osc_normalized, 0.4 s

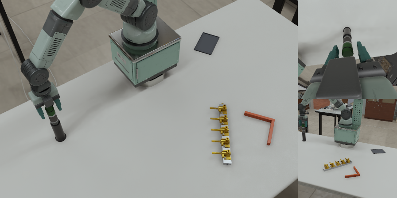R 100 -517 196, 0 0 -100, -1 -100 0, 60. Camera 962 -648 1276, -50 35 -79, 57 82 0

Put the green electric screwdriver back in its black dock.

[0.001, -0.001, 0.172, 0.000, 0.000, 0.000, -0.27]
